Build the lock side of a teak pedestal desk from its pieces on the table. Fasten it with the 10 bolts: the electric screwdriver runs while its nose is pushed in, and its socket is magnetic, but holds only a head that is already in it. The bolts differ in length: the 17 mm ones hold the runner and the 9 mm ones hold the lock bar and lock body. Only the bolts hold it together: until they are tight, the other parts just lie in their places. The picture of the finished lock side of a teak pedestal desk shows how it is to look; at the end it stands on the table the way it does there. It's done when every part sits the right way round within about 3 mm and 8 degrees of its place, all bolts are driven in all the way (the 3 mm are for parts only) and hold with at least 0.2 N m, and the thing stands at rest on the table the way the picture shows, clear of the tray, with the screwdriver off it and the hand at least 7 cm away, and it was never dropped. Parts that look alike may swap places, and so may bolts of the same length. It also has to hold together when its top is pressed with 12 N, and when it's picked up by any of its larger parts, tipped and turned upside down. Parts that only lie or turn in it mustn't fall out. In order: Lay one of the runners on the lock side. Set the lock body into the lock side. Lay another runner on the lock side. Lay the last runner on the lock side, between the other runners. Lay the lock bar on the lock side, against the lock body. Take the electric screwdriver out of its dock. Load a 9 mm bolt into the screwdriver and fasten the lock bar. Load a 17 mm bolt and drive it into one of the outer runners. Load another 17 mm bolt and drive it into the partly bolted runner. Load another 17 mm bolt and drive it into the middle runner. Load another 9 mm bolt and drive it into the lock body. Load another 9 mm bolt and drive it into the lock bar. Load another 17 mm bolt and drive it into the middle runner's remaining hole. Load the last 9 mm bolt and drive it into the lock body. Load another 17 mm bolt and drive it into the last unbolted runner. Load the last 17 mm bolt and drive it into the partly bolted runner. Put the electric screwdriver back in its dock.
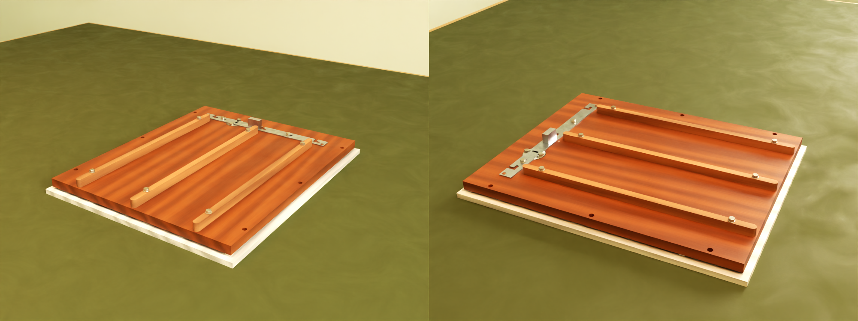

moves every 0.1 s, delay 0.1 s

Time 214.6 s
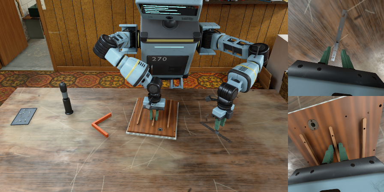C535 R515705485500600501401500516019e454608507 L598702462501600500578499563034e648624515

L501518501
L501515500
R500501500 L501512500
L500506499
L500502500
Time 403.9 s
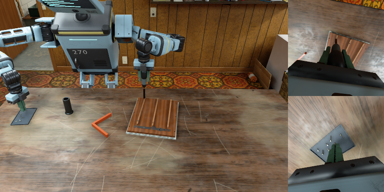C535 R327703503500600500537500593002e277619555 L502671531500600500600500490036e553633586

hold
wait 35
R501497500500498499500 L500497500
R504492500500494499500 L499494500
R508484500499486498500e499492502 L495490499500500502500
R512475500498478496500 L490485495500500505500
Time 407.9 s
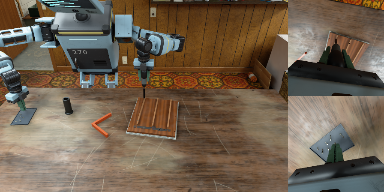C535 R328700503501600500530500595002e277617555 L501669531500600500600500490036e552634585

R517466501498470494500 L481482491501500508500e494509481
R521459502497464493500 L471483487502500512500e492508475
R523455502496461493500 L464484482502500515500e490508472
R524455502494459493500 L459485478502500518500e488507471
R528458503493459493500 L456486478502500519500
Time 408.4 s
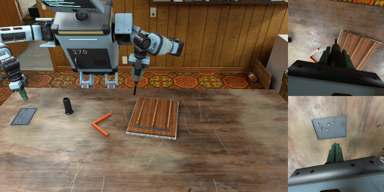C535 R338679503514599498468506595002e276611558 L487661524479598503597521491036e547638571

R532465503492460493500 L458487479501500518500
R538476503491460493500 L458487479501500517500
R544485503489460493500e512495485 L456485478502500518500e481514473
R549492503488460493500 L455486479502500519500
R551497503487460493500 L458486480501499518500
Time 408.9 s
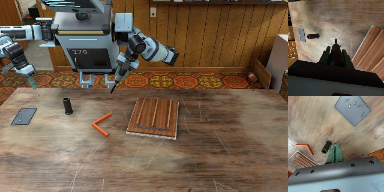C535 R361665505530595497411529536002e282608551 L460653511444583507583556492036e537646556

R553499503485461493500 L464489483501499515500
R552500504484462493500e522502477 L471494488501500511500
R552499504483462494500 L479499493500500508500
R552499502482463494500 L488501497
R552501502481464494500 L495502500
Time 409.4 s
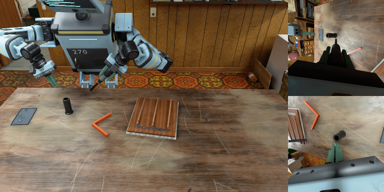C535 R387664507542591496414538466002e295610538 L446650505430571507571570493036e529651550

R550502502480464493500 L498500500
R546507503478464494500e525510482
R540514503477466494500 Le501501500
R532521503479469495500
R524525500481473495500 L500498500500500501500
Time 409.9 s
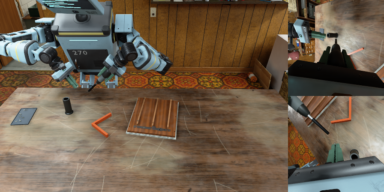C535 R412668509556583494462519410002e308616529 L446650505430571507571570493036e529651549

R515527500485479496500
R509518500489486497500
R505510500494493499500
hold
R500501500
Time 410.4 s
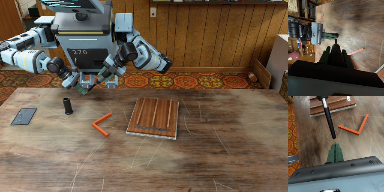C535 R419678509561579494490500401002e311623527 L445651505430571507570571494036e529652549

R500500500500500500500
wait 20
R501498499
R502496499
R505494498
R506494498
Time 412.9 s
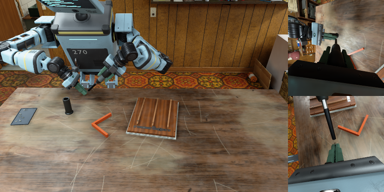C535 R420677508561579494490500401002e312623527 L445651505430571507570571494036e529652549

R504494500
R503496500
R503498499
R503498498
R503497499
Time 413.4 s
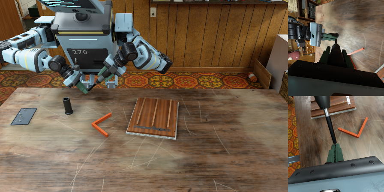C535 R422675508561579494490501401002e313622526 L446651505430571507571570493036e529652549

R503496500
R504496501
R505496501
R505496500
R504496500
